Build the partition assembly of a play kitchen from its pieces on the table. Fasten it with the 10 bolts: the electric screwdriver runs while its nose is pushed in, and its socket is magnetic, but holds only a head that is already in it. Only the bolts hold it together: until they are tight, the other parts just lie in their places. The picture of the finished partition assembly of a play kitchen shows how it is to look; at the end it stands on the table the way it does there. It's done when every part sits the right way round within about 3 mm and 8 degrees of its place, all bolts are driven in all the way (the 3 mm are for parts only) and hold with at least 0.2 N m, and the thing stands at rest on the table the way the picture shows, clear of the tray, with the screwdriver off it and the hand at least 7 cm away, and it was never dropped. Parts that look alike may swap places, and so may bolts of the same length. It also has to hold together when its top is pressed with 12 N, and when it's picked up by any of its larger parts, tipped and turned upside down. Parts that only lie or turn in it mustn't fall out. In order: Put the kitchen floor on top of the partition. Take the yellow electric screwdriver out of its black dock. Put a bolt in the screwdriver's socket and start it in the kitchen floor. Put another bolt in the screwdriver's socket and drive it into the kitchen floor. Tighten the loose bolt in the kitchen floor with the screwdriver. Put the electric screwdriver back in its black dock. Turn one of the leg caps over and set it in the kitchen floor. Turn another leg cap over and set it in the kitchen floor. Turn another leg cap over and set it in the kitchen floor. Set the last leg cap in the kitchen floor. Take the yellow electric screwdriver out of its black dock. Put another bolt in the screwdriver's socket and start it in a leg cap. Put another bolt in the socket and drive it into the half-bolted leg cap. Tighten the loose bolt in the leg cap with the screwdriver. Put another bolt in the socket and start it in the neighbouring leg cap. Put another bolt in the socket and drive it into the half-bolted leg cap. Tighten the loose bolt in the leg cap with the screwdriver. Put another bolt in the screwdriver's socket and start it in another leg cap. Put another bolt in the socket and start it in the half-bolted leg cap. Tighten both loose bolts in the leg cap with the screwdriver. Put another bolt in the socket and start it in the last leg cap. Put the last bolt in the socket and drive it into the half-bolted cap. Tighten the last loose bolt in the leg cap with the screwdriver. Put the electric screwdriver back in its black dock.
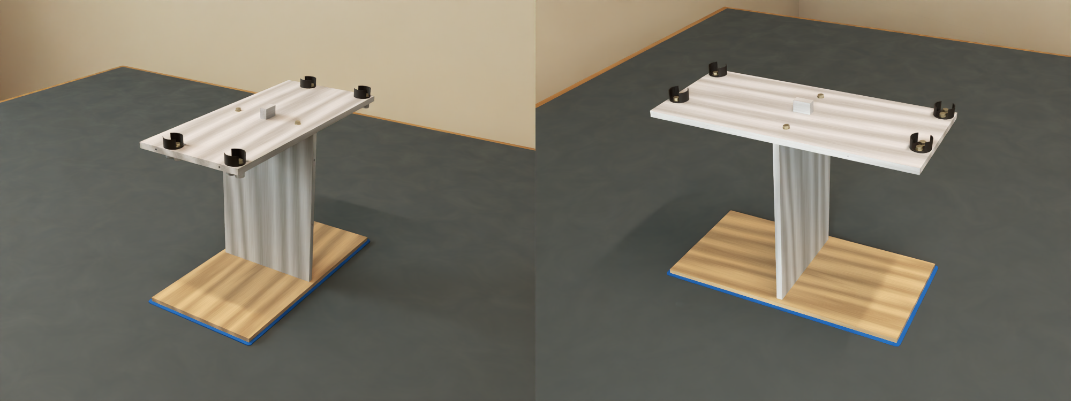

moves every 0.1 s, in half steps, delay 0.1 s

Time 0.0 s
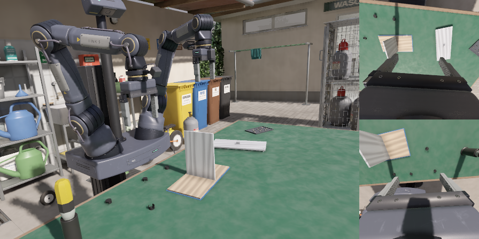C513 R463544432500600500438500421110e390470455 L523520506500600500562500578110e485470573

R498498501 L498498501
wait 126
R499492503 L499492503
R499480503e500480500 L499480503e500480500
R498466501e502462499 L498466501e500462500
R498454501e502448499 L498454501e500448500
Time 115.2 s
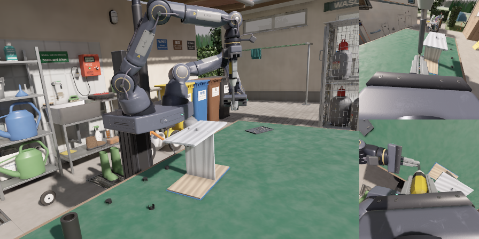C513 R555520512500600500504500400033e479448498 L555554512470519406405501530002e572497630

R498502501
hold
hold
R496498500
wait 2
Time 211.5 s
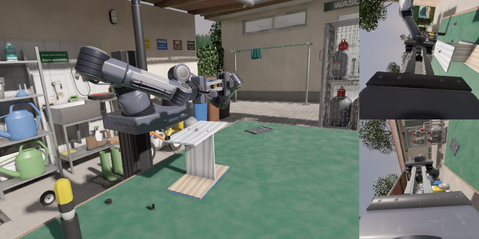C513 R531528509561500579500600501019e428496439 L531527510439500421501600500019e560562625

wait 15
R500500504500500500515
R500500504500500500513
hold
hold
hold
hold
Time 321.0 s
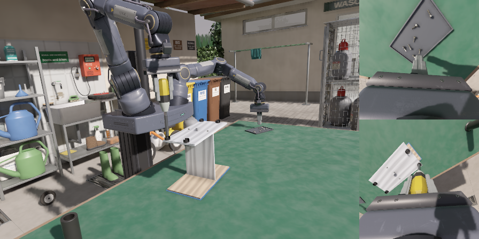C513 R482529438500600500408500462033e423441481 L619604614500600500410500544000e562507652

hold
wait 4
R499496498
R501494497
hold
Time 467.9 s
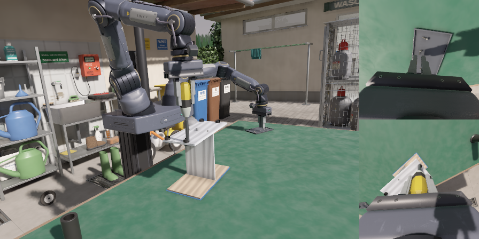C513 R499532427500600500408500462033e436450467 L617604596503600502452500588010e566514647

hold
hold
hold
hold
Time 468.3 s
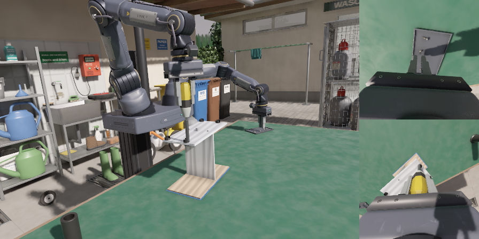C513 R499532427500600500408500462033e436450467 L617604596503600502452500588010e566514647

hold
hold
hold
hold
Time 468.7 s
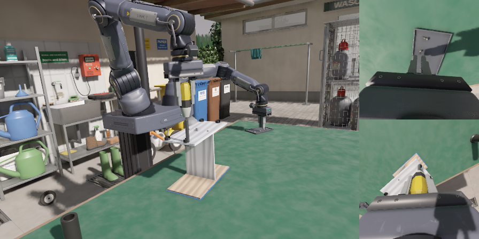C513 R499532427500600500408500462033e436450467 L617604596503600502452500588010e566514647

hold
hold
hold
hold
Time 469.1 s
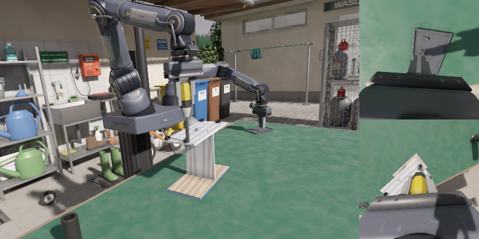C513 R499532427500600500408500462033e436450467 L617604596503600502452500588010e566514647

hold
hold
hold
hold
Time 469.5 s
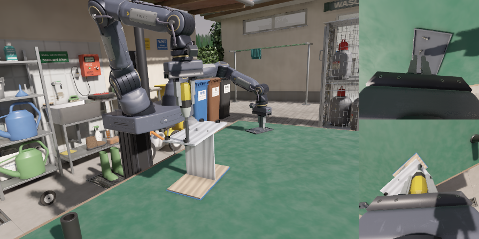C513 R499532427500600500408500462033e436450467 L617604596503600502452500588010e566514647

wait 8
L498506501
L497514499
L497518499
L497518499502498499500
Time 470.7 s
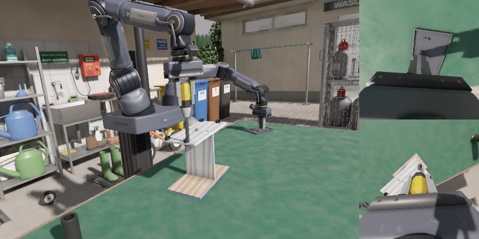C513 R499532427500600500408500462033e436450467 L617607596503600502452500588010e566515646

L498516501
L500512500
L501508502
hold
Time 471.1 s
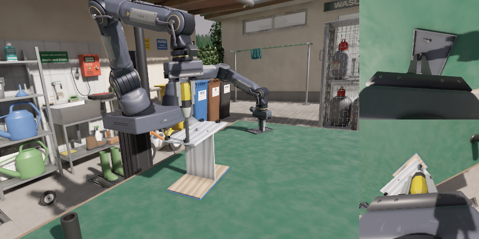C513 R499532427500600500408500462033e436450467 L617610596503600503452499588010e567517645

hold
L498500501499500498490
hold
L498500501500500500500
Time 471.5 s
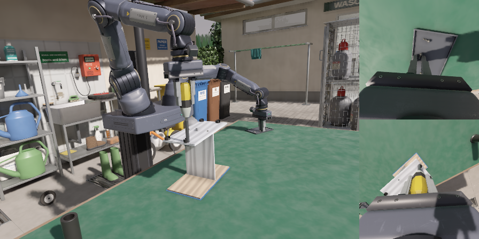C513 R499532427500600500408500462033e436450467 L617610596504600502452500588010e567517646

Le498510501
Re497506493
hold
hold
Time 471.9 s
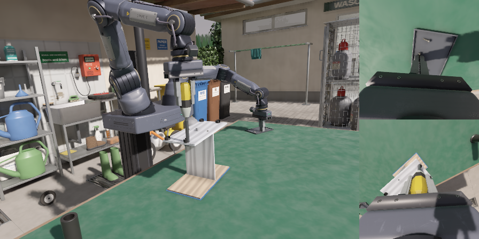C513 R499532427500600500408500462033e435450467 L617610596503600502452500588002e566518646

hold
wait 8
R496498502
R497488503
R497486503
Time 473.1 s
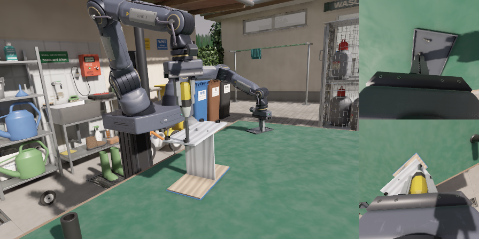C513 R499532427500600500408500462033e435450467 L617610596503600502452500588002e566518646

R497484503
R495486504
R493492503
R491496506
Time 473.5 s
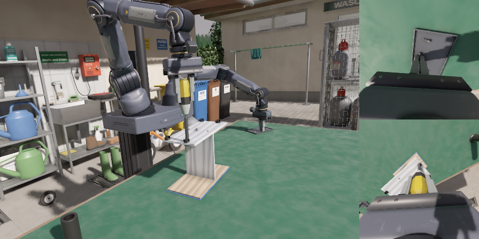C513 R498530428500600500408500462033e434449468 L617610596503600502452500588002e566518646

R490500506
R491500506
R493500503
hold
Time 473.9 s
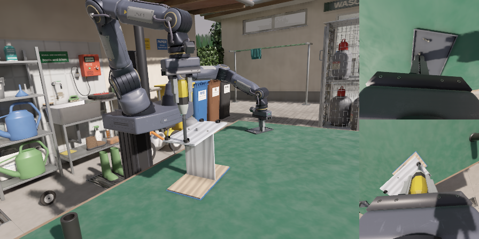C513 R497530429500600500408500462033e433448469 L617610596503600502452500588002e566518646

R496500502
R498500501500484500500
R498500501500462500500
R498500501500440500500
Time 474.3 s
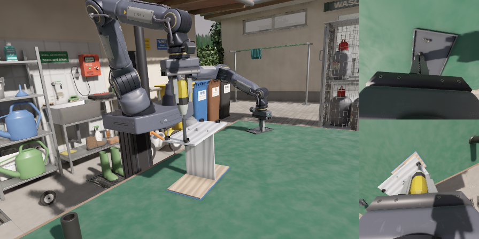C513 R497530429500600500413500450033e433449468 L617610596503600502452500588002e566518646

R496500502500424500500
R494500502500416500500
R493500505500414500500
R496500506500414500500e488512487
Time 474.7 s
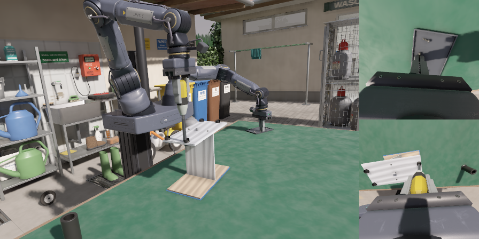C513 R496530429500600500455500410033e431450467 L617610596503600502452500588002e566518646

R500500504500416500500
R501500502502422499500
R502500499502440499500
R500502500502486499500
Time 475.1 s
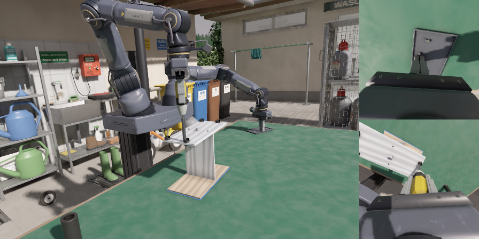C513 R497530429500600500508500400033e430452465 L617610596503600502452500588002e566518646

R497502499502538499500
R496502500501580497500
R496500502500604500500
R498500501500612500500
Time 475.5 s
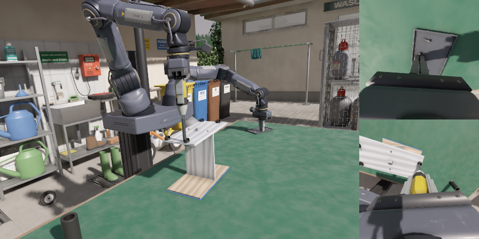C513 R496530429500600500462500407033e431450467 L617610596503600502452500588002e566518646

R500500500500614500500e511494506
R499502498499612498500
R497502499500604500500
R496502500500562500500
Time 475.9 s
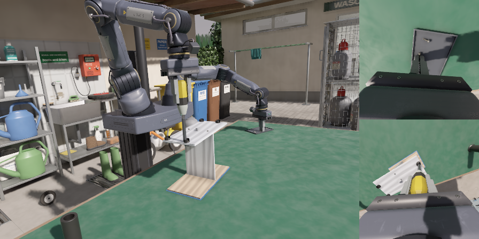C513 R497530429500600500408500461033e433448469 L617610596503600502452500588002e566518646

R496502502500518500500
R496502502500486500500
R498502501500476500500
R498502501500482500500
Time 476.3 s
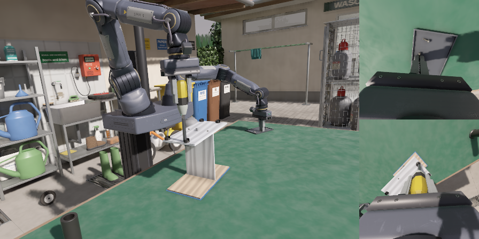C513 R497530429500600500407500462033e433448469 L617610596503600502452500588002e566518646

hold
hold
hold
hold
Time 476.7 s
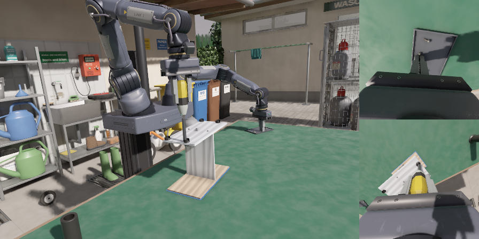C513 R497530429500600499409500459033e433448469 L617610596503600502452500588002e566518646

hold
hold
hold
R498498501
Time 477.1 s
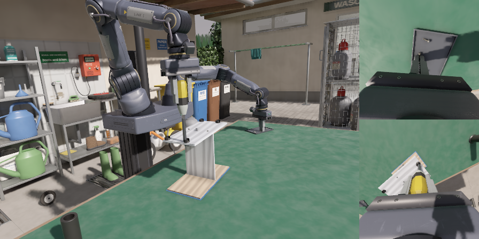C513 R497530429500600499409500459033e433448469 L617610596503600502452500588002e566518646

R498494501
hold
hold
hold
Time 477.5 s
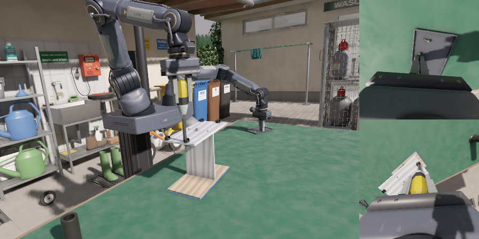C513 R497530429500600500409500459033e433448469 L617610596503600502452500588002e566518646

R498498501500498500500
R496500502500486500500
R497500503500466500500
R499500503500444500500
R500500500500426500500
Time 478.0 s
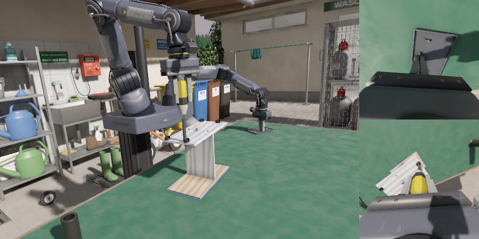C513 R497530429500600500417500444033e433449469 L617610596503600502452500588002e566518646

R499500498502418499500e493514483
R497500497502414499500
R495500498500414500500
R494500500498412501500
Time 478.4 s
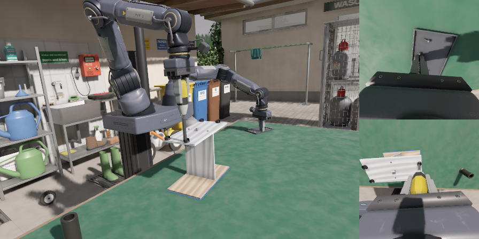C513 R497530429500600501462501408033e431451466 L617610596503600502452500588002e566518646

R493500503498420501500
R493500505500434500500
R496500506501476502500e497508493
R500502504501528502500
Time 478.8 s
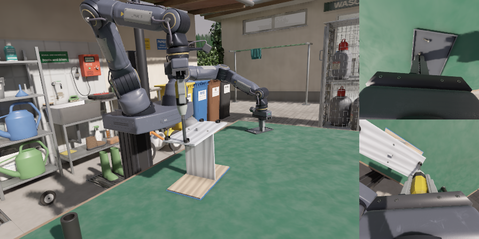C513 R496530429501600499513499401033e429451466 L617610596503600502452500588002e566518646

R501502502503572501500
R498500501503600501500
R498500501503614501500
R498502501502614499500
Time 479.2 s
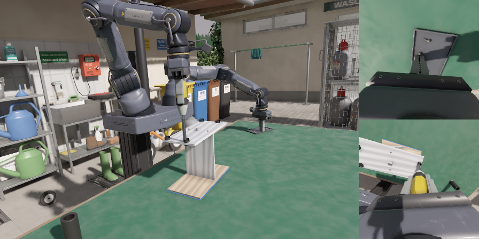C513 R497530429500600499460499408033e431450467 L617610596503600502452500588002e566518646

R498502501502612499500
R498500501500606500500e510496504
R498498501500572500500
R496498502500524500500
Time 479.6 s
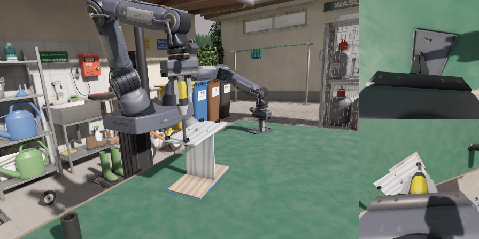C513 R497531429500600499407500463033e433448469 L617610596503600502452500588002e566518646

R496498502502490499500
R498498501500476500500
R498498501501480502500
hold
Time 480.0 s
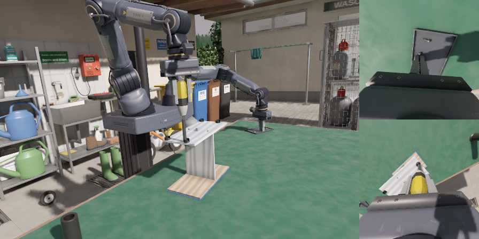C513 R497531429500600499410500457033e433449469 L617610596503600502452500588002e566518646

hold
hold
hold
hold
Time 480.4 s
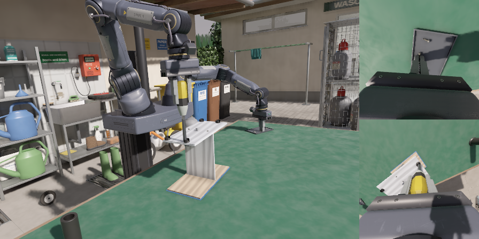C513 R497531429500600500410500456033e433449469 L617610596503600502452500588002e566518646

hold
hold
R498500501
R498506501
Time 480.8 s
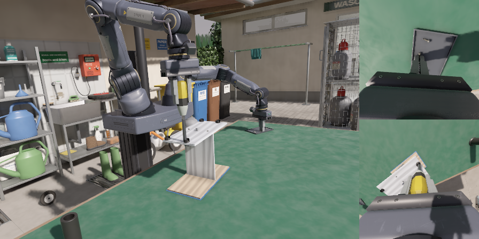C513 R497531429500600500410500456033e433449469 L617610596503600502452500588002e566518646

R498514501
R498514501
R498512501
hold
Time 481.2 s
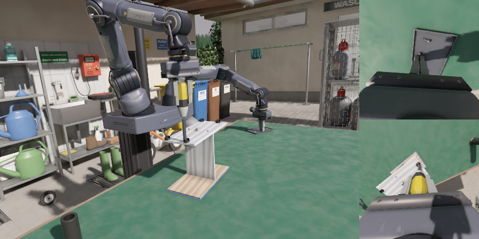C513 R497532429500600499410499456033e433449468 L617610596503600502452500588002e566518646

hold
hold
hold
hold
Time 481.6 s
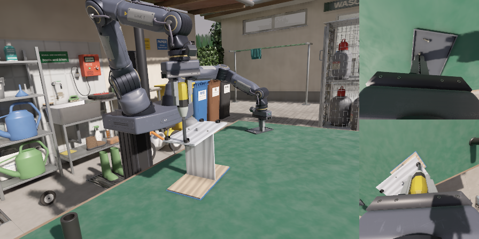C513 R497532429499600499410499456033e433449468 L617610596503600502452500588002e566518646

hold
hold
hold
hold
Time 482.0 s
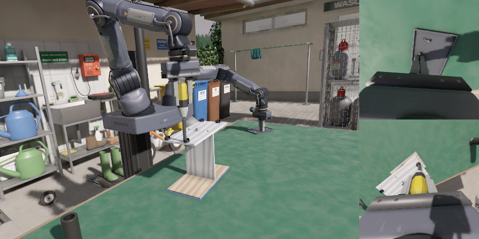C513 R497532429499600500410499456033e433449468 L617610596503600502452500588002e566518646

hold
hold
hold
hold
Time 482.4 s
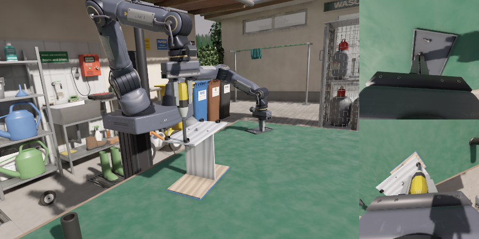C513 R497532429499600500410499456033e433449468 L617610596503600502452500588002e566518646

hold
L498492501
L498478501
L489460489496498502500
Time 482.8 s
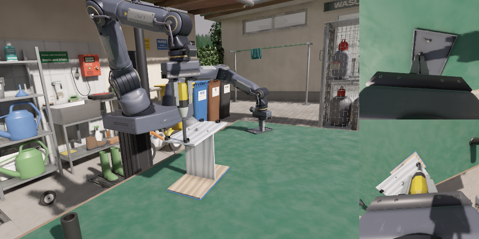C513 R497532429499600500410499456033e434449468 L617609596503600502452500588002e566517646

L476446473493496503500
L459440452483490505500
L442442433470484512500
L433448419462480518500
